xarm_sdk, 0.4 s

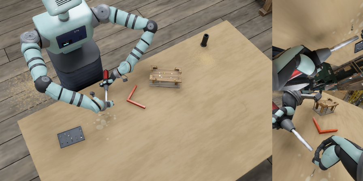R 518 -1 66, -41 -11 -91, 25 94 -23, 0, tips 15 36 89, 17 45 91, 5 37 54. L 384 33 92, 1 -99 14, 24 14 96, 0, tips 12 -34 101, 17 -40 102, 4 -37 101. Base. Camera 1260 -231 1492, -44 27 -86, 51 86 0
right.set_servo_cartesian([518.3, -0.9, 65.6, -166.0, -21.1, 160.2])
right.set_gripper_position(0)
right.move_thumb(15.2, 36.1, 89.0)
right.move_index(16.7, 44.7, 90.8)
right.move_middle(5.3, 37.2, 54.3)
left.set_servo_cartesian([383.9, 32.9, 92.2, 81.6, 13.8, -1.3])
left.set_gripper_position(0)
left.move_thumb(12.0, -34.2, 101.1)
left.move_index(17.1, -40.4, 102.3)
left.move_middle(4.0, -36.8, 101.2)
base.move(0.0, 0.0, 0.0)

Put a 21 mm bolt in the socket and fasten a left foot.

right.set_servo_cartesian([518.2, -0.9, 65.7, -166.0, -21.1, 160.2])
right.set_gripper_position(51)
right.move_thumb(14.3, 26.5, 90.3)
right.move_index(15.6, 52.3, 91.9)
right.move_middle(5.3, 36.4, 62.4)
left.set_servo_cartesian([383.9, 33.0, 92.7, 81.9, 13.9, -1.2])
left.move_thumb(15.9, -54.2, 92.0)
left.move_index(16.1, -22.6, 92.3)
left.move_middle(4.2, -34.7, 99.0)
base.move(0.0, -0.1, 0.0)
